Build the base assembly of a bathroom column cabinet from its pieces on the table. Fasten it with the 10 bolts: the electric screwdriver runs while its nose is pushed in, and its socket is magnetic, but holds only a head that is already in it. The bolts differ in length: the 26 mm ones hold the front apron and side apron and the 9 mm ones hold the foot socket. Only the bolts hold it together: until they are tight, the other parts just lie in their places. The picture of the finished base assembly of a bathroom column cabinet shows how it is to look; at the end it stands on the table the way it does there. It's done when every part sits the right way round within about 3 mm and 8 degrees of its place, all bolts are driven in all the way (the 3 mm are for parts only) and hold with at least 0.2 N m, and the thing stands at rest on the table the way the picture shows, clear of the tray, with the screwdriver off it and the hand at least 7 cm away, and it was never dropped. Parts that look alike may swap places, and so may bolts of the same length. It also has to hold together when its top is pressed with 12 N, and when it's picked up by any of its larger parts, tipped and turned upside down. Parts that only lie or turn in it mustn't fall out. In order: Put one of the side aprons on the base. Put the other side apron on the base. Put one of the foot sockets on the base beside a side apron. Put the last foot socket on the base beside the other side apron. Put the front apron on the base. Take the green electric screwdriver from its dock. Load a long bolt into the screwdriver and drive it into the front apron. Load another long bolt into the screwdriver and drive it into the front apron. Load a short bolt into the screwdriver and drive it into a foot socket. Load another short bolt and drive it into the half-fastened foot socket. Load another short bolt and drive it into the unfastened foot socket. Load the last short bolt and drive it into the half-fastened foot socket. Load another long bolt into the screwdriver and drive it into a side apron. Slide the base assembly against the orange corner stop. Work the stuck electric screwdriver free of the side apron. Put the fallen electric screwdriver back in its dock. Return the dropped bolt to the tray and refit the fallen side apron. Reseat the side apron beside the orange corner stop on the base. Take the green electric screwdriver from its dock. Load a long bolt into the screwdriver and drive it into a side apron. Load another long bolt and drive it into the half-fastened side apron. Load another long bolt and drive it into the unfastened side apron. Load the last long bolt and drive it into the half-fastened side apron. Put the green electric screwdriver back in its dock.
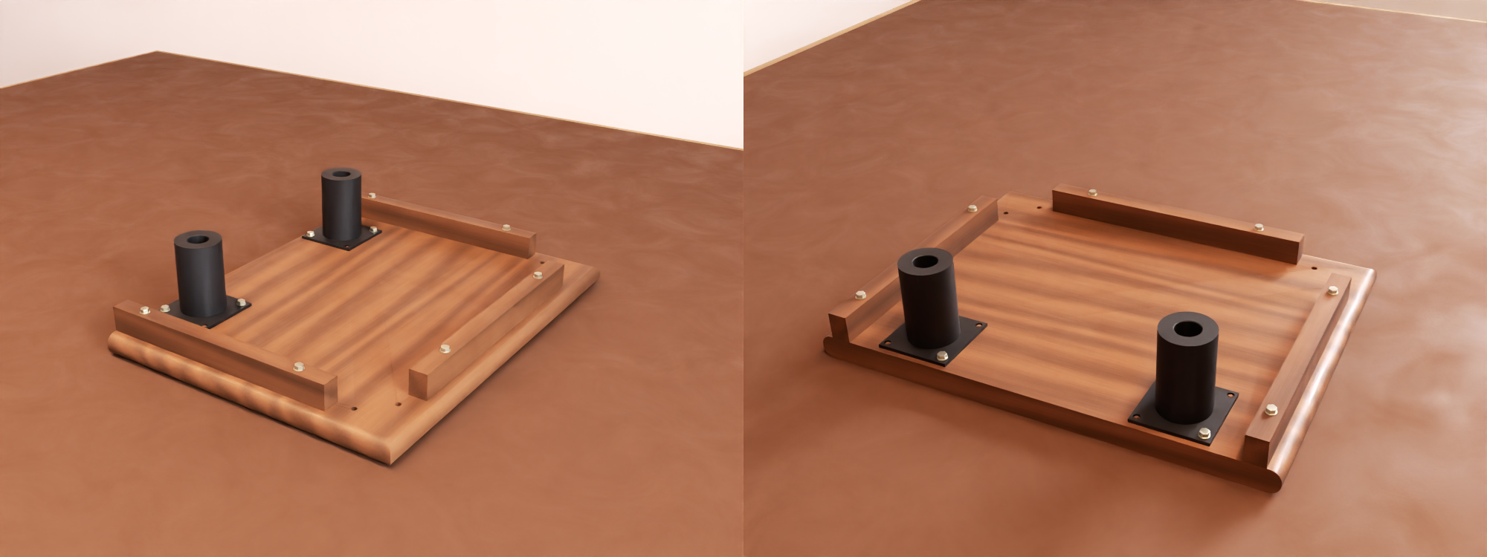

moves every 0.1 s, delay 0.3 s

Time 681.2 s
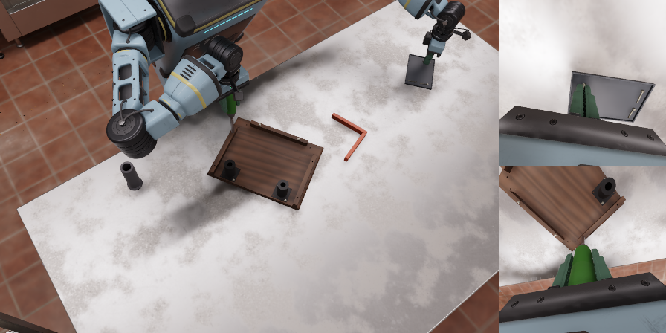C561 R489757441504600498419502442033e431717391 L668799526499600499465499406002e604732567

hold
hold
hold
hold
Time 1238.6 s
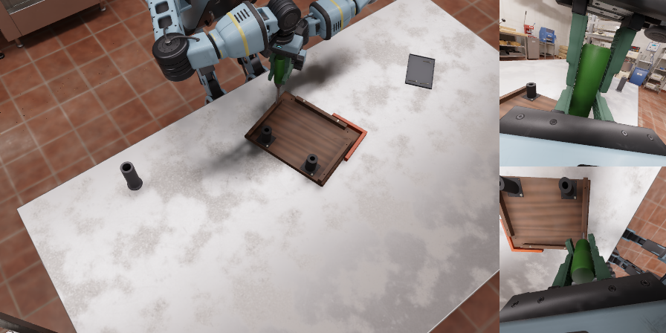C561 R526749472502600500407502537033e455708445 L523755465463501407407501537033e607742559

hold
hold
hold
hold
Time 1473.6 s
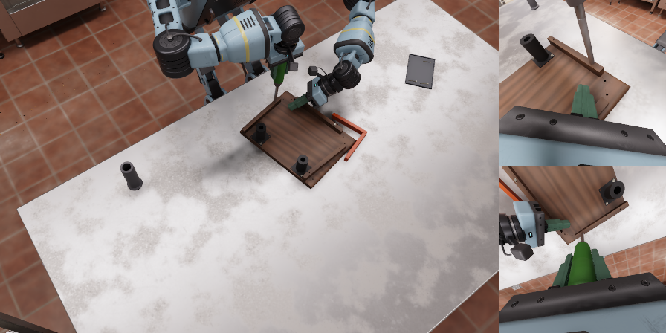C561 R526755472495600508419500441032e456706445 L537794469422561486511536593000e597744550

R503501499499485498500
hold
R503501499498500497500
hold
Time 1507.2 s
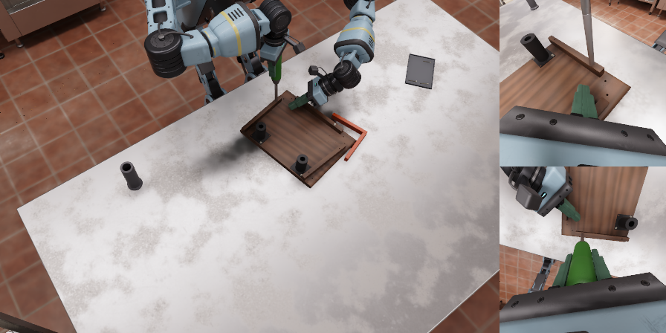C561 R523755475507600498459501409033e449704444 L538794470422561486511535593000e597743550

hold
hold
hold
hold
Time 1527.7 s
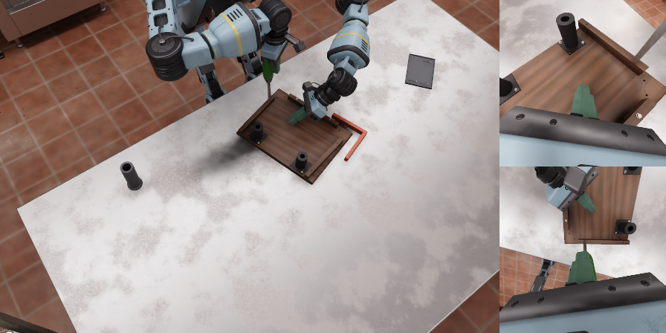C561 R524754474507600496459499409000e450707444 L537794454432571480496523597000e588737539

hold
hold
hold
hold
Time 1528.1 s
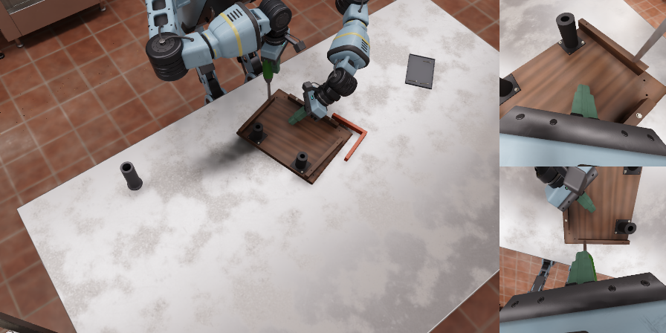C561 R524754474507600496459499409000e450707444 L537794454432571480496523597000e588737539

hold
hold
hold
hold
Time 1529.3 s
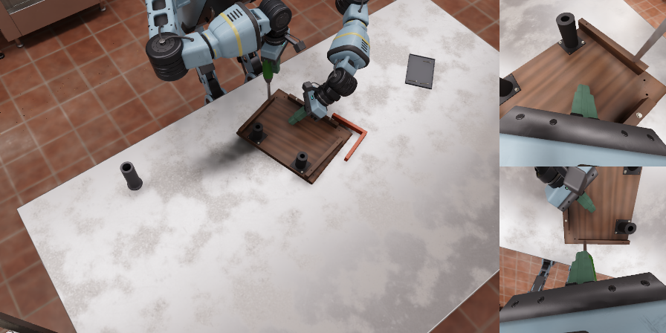C561 R524754474507600496459499409000e450707444 L537794454432571480496523597000e588737539

hold
hold
hold
hold
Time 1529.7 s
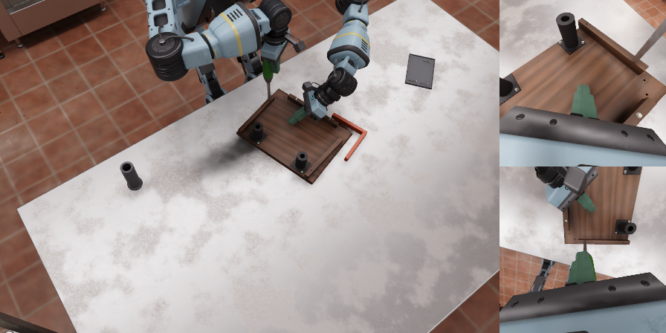C561 R524754474507600496459499409000e450707444 L537794454432571480496523597000e588737539

hold
hold
hold
hold
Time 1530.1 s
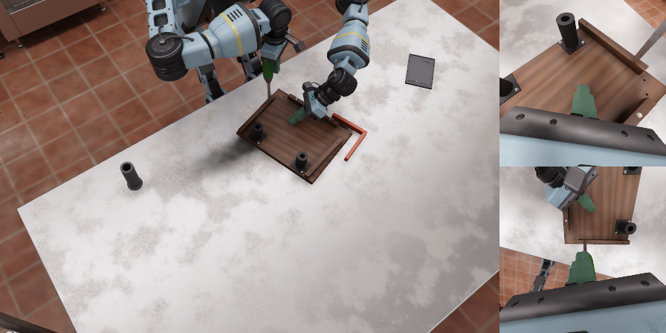C561 R524754474507600496459499409000e450707444 L537794454432571480496523597000e588737539

hold
hold
hold
hold
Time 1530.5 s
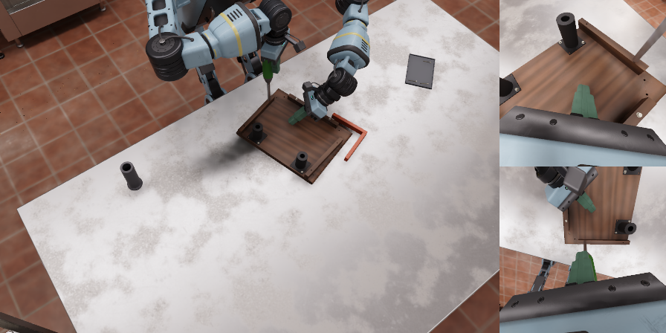C561 R524754474507600496459499409000e450707444 L537794454432571480496523597000e588737539

hold
hold
hold
hold
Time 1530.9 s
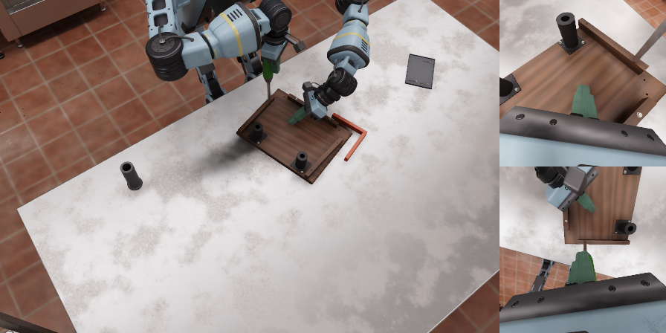C561 R524754474507600496459499409000e450707444 L537794454432571480496523597000e588737539

hold
hold
hold
hold
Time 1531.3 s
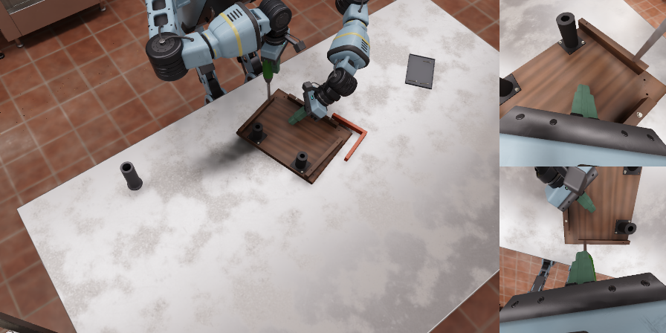C561 R524754474507600496459499409000e450707444 L537794454432571480496523597000e588737539

hold
hold
R500500500500500500540
R500500500500500500540
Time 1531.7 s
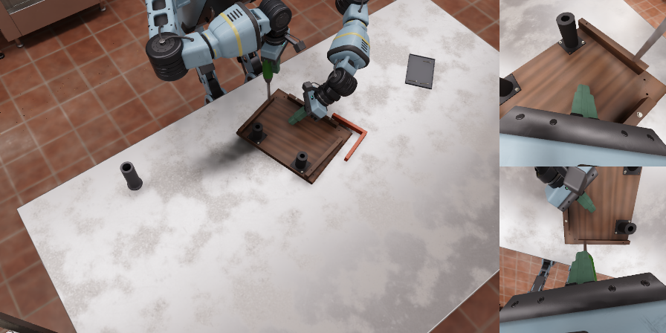C561 R524754474507600496459499409000e450707444 L537794454432571480496523597000e588737539

R500500500500500500540
R500500500500500500540
R500500500500500500540
R500500500500500500539
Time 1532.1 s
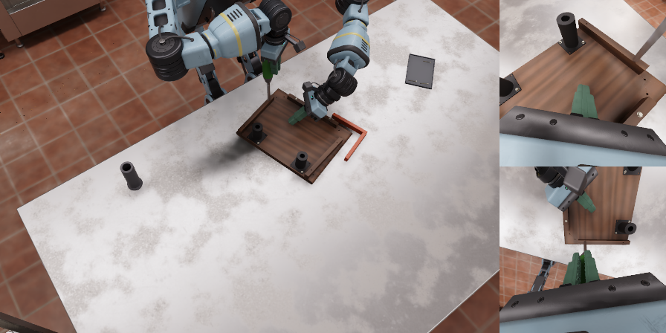C561 R524754474507600496459499409023e450707444 L537794454432571480496523597000e588737539

hold
hold
hold
hold
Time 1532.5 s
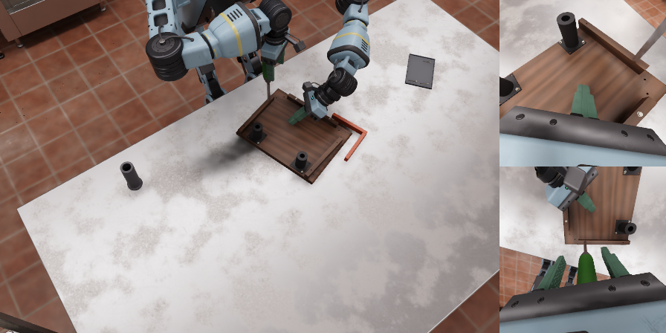C561 R524754474507600496459499409081e450707444 L537794454432571480496523597000e588737538

hold
hold
hold
hold
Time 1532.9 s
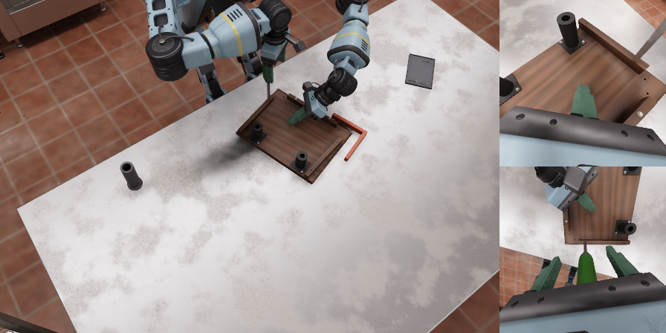C561 R524754474507600496459499409084e450707444 L537794454432571480496523597000e588737538

hold
hold
hold
hold
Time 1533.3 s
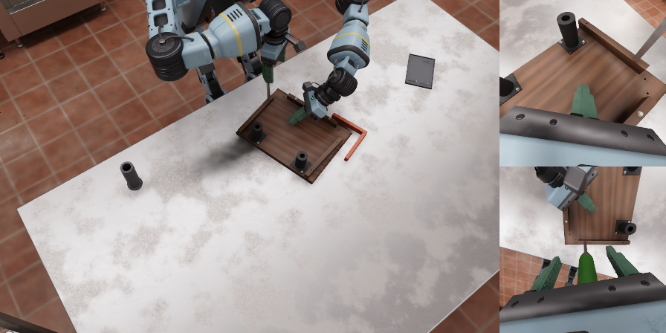C561 R524754474507600496459499409084e450707444 L537794454432571480496523597000e588737538

hold
hold
hold
hold
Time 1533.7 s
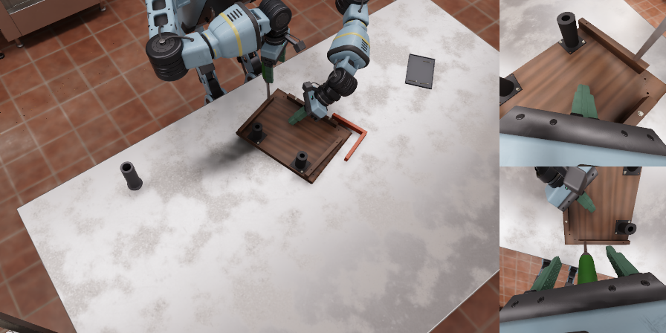C561 R524754474507600496459499409084e450707444 L537794454432571480496523597000e588737538

hold
hold
hold
hold
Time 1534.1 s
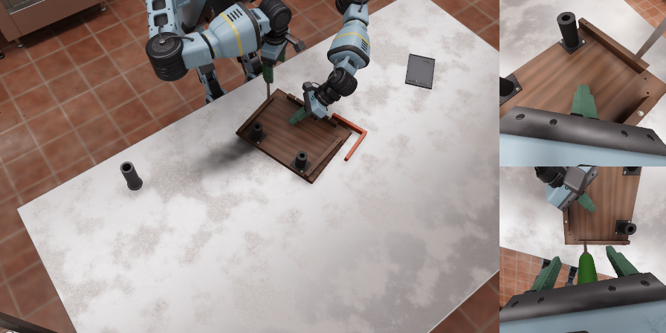C561 R524754474507600496459499409084e450707444 L537794454432571480496523597000e588737538

hold
hold
hold
hold
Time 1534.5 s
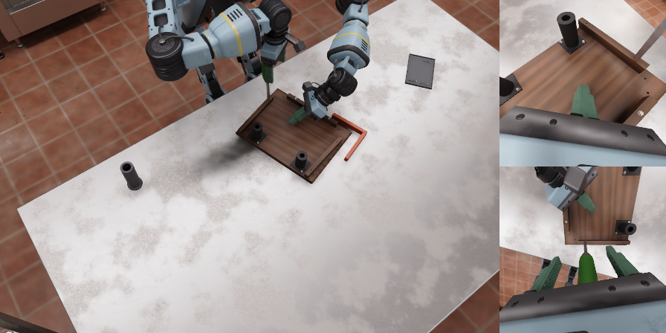C561 R524754474507600496459499409084e450707444 L537794454433571480496523597000e588737539

hold
hold
hold
hold
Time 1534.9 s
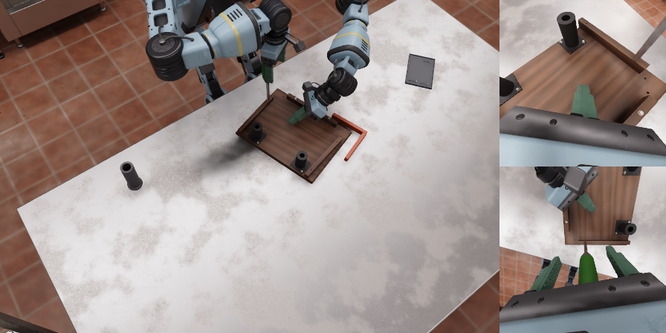C561 R524754474507600496459499409084e450707444 L537794454432571480496523597000e588737539

hold
hold
hold
hold
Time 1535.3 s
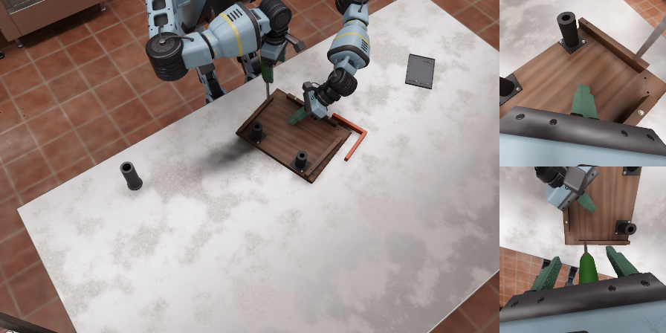C561 R524754474507600496459499409084e450707444 L537794454432571480496523597000e588737538

hold
hold
hold
hold
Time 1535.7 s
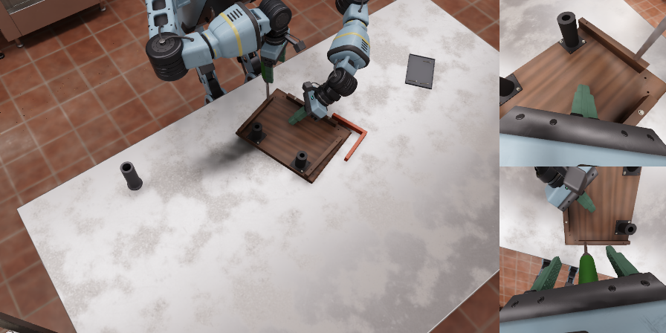C561 R524754474507600496459499409084e450707444 L537794454432571480496523597000e588737539

hold
hold
hold
hold
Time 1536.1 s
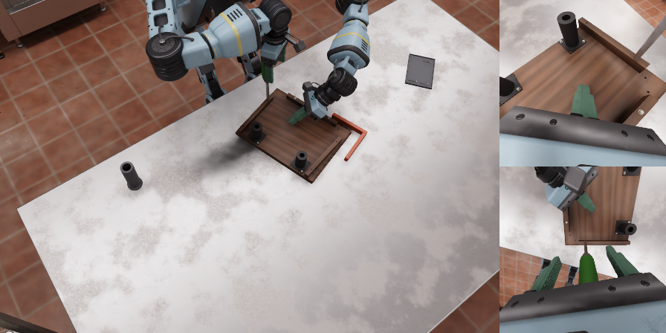C561 R524754474507600496459499409084e450707444 L537794454432571480496523597000e588737538

hold
hold
hold
hold
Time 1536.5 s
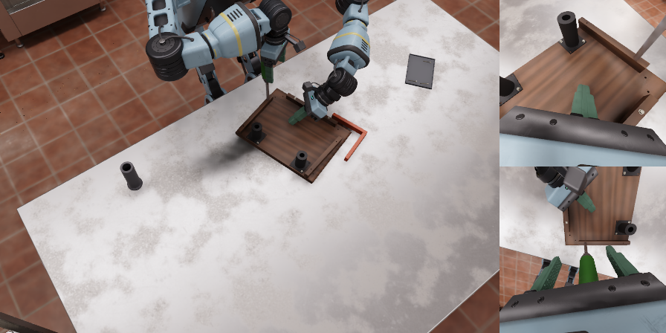C561 R524754474507600496459499409084e450707444 L537794454432571480496523597000e588737538

hold
hold
hold
hold
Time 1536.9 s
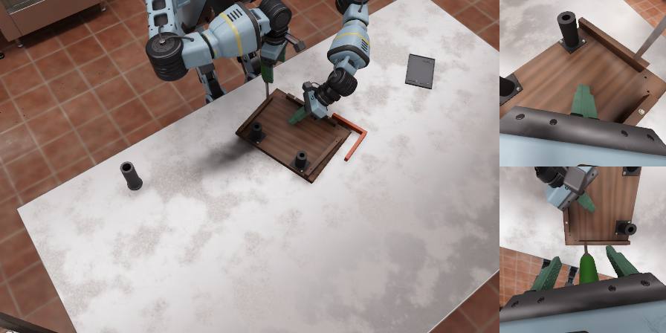C561 R524754474507600496459499409084e450707444 L537794454432571480496523597000e588737538

hold
hold
hold
hold
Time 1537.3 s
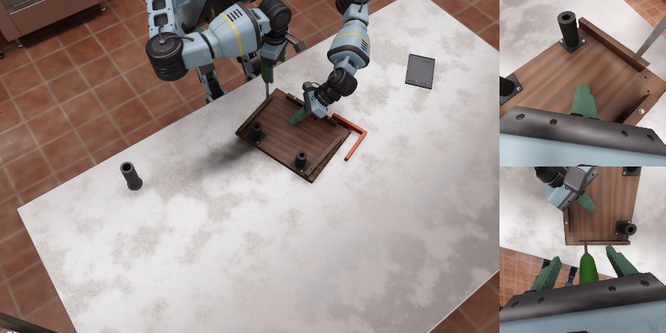C561 R524754474507600496459499409084e450707444 L537794454432571480496523597000e588737538

hold
hold
hold
hold
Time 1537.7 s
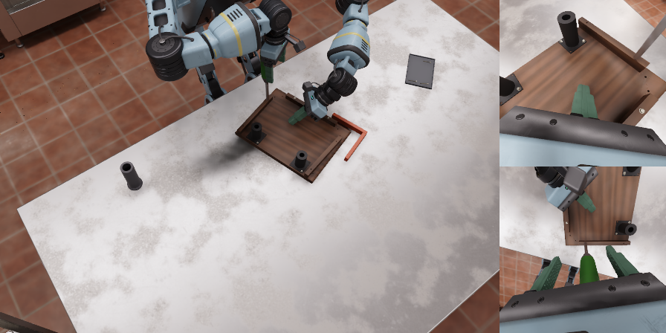C561 R524754474507600496459499409084e450707444 L537794454433571480496523597000e588737539

hold
hold
hold
hold
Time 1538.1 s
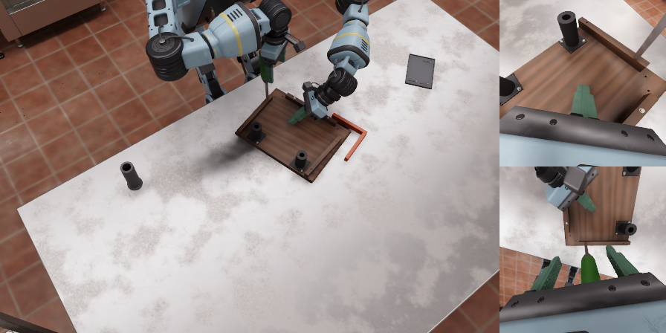C561 R524754474507600496459499409084e450707444 L537794454432571480496523597000e588737538

hold
hold
hold
hold
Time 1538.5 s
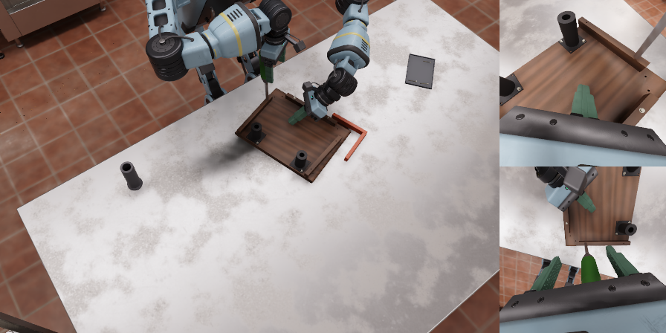C561 R524754474507600496459499409084e450707444 L537794454432571480496523597000e588737539

hold
hold
hold
hold
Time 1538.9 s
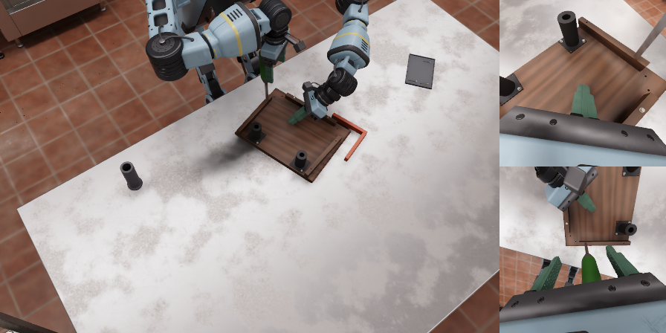C561 R524754474507600496459499409084e450707444 L537794454433571480496523597000e588737538

hold
hold
hold
hold
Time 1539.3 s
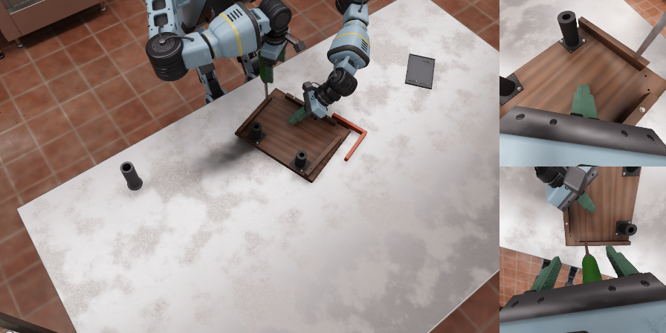C561 R524754474507600496459499409084e450707444 L537794454433571480496523597000e588737539

hold
hold
hold
hold
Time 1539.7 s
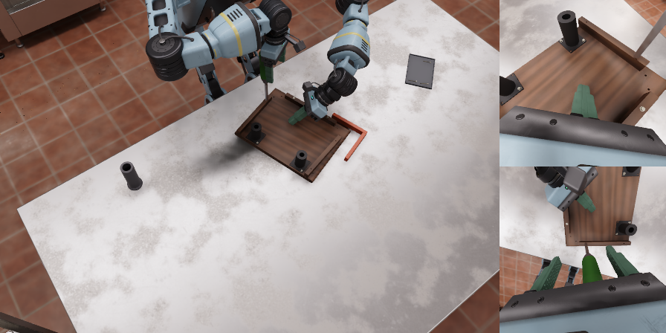C561 R524754474507600496459499409084e450707444 L537794454433571480496523597000e588737539

hold
hold
hold
hold
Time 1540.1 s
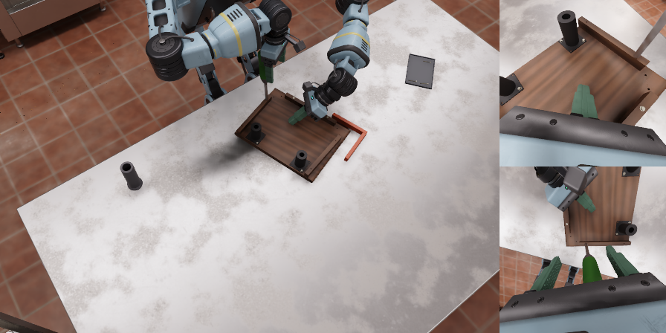C561 R524754474507600496459499409084e450707444 L537794454433571480496523597000e588737539

hold
hold
hold
hold
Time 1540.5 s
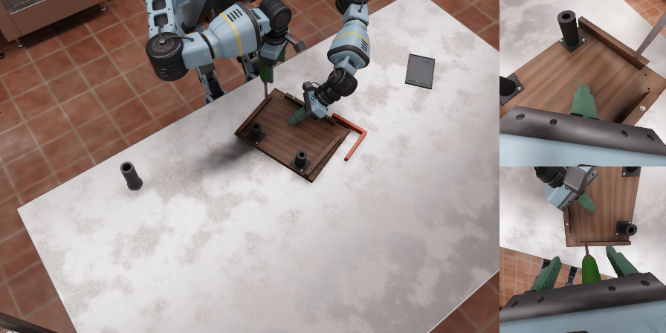C561 R524754474507600496459499409084e450707444 L537794454433571480496523597000e588737539

hold
hold
hold
hold
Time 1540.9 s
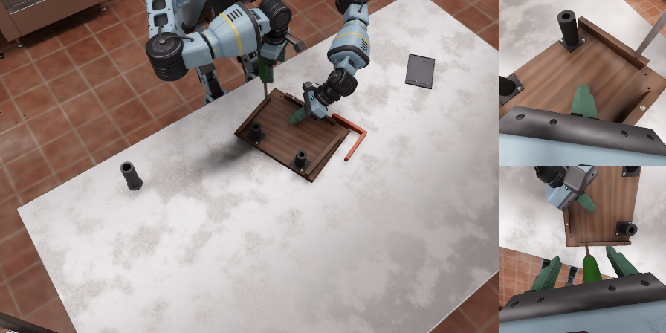C561 R524754474507600496459499409084e450707444 L537794454433571480496523597000e588737539

hold
hold
hold
hold
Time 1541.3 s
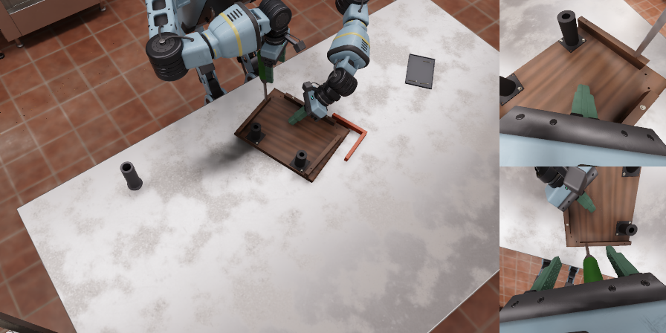C561 R524754474507600496459499409084e450707444 L537794454432571480496523597000e588737538

hold
hold
hold
hold
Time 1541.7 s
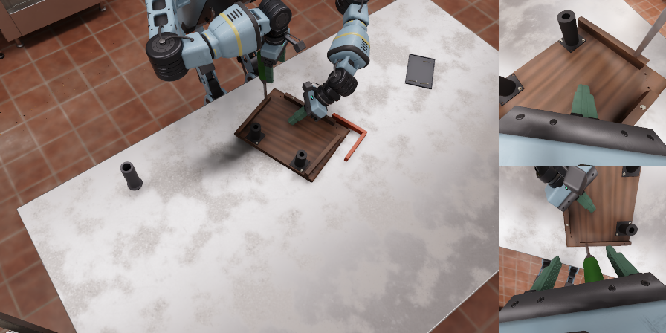C561 R524754474507600496459499409084e450707444 L537794454432571480496523597000e588737538

hold
hold
hold
hold
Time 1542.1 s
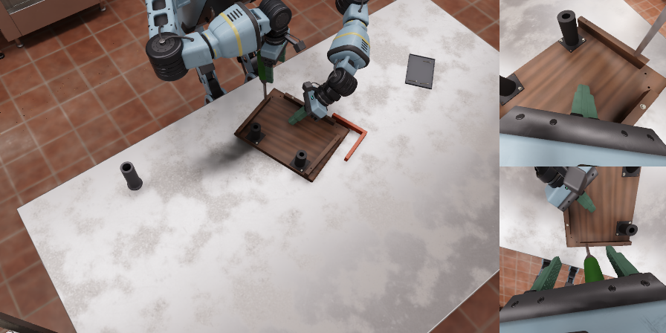C561 R524754474507600496459499409084e450707444 L537794454432571480496523597000e588737538

hold
hold
hold
hold
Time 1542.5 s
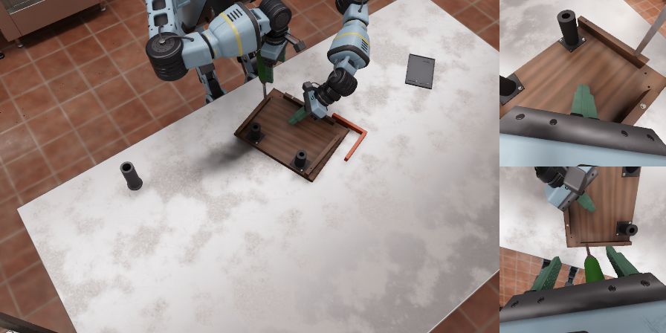C561 R524754474507600496459499409084e450707444 L537794454432571480496523597000e588737538

hold
hold
hold
hold
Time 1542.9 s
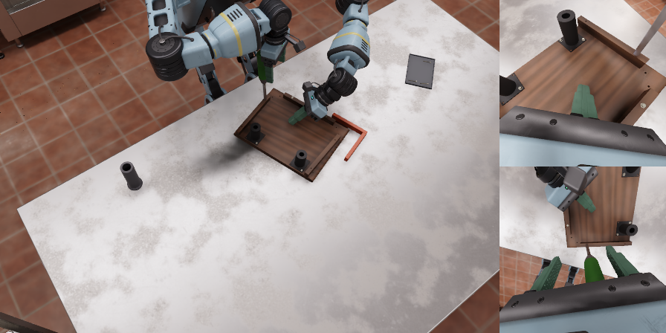C561 R524754474507600496459499409084e450707444 L537794454433571480496523597000e588737539

hold
hold
hold
hold
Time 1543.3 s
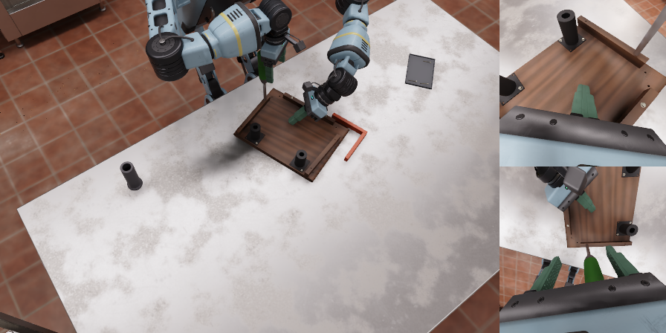C561 R524754474507600496459499409084e450707444 L537794454433571480496523597000e588737539

hold
hold
hold
hold
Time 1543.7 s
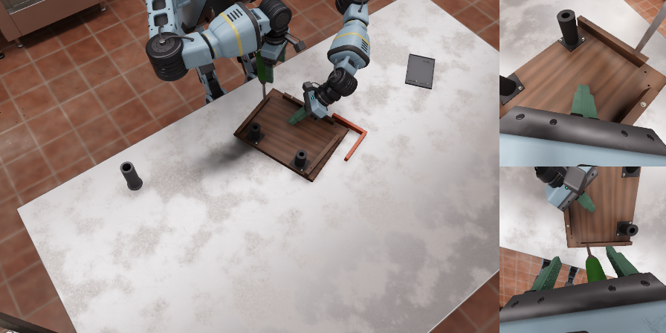C561 R524754474507600496459499409084e450707444 L537794454432571480496523597000e588737539

hold
hold
hold
hold
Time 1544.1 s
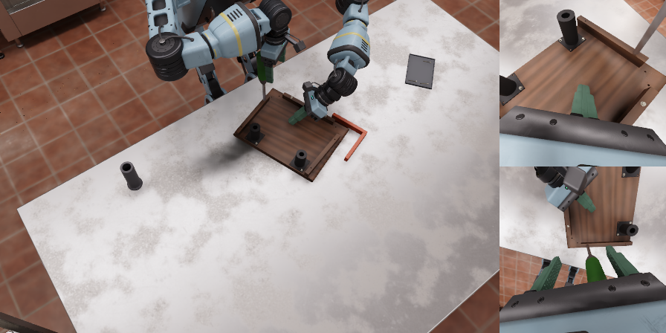C561 R524754474507600496459499409084e450707444 L537794454433571480496523597000e588737539

hold
hold
hold
hold
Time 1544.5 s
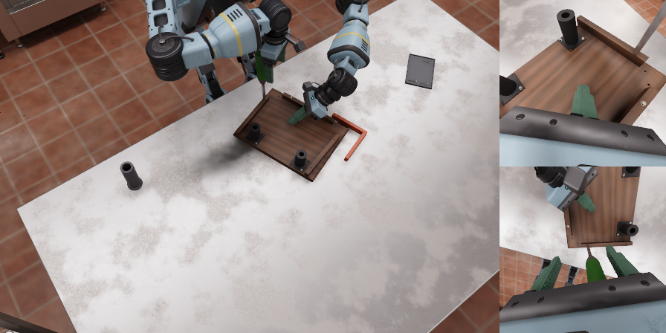C561 R524754474507600496459499409084e450707444 L537794454433571480496523597000e588737539

hold
hold
hold
hold
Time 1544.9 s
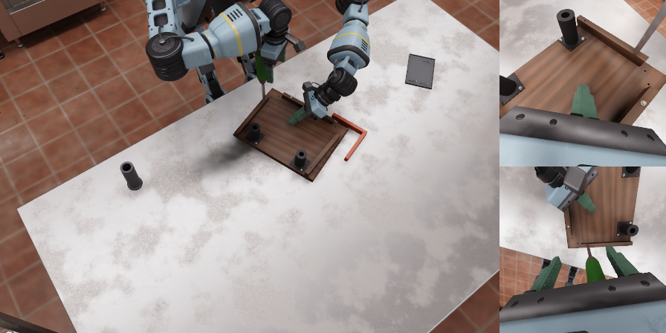C561 R524754474507600496459499409084e450707444 L537794454433571480496523597000e588737539

hold
hold
hold
hold
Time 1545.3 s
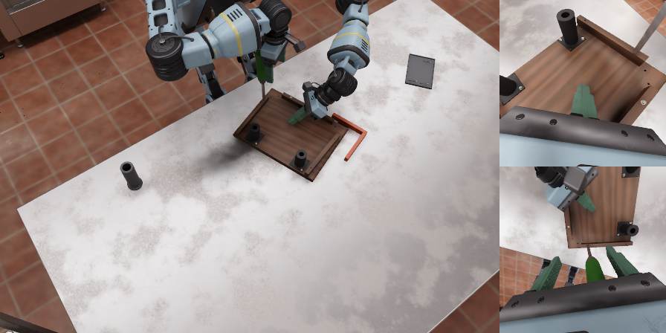C561 R524754474507600496459499409084e450707444 L537794454432571480496523597000e588737539

hold
hold
hold
hold
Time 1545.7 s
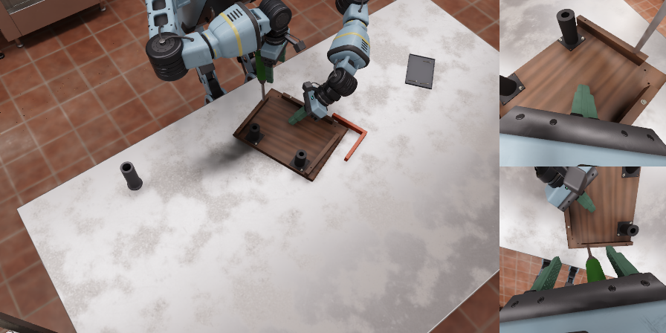C561 R524754474507600496459499409084e450707444 L537794454432571480496523597000e588737539

hold
hold
hold
hold
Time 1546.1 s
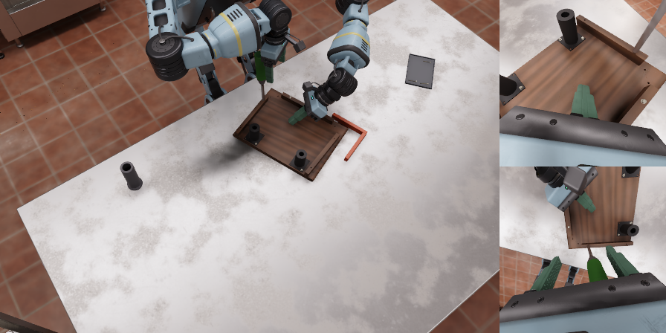C561 R524754474507600496459499409084e450707444 L537794454433571480496523597000e588737539

hold
hold
hold
hold
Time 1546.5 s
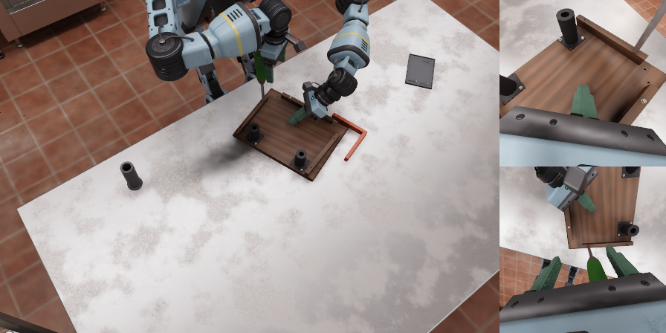C561 R524754474507600496459499409084e450707444 L537794454432571480496523597000e588737538

hold
hold
hold
hold
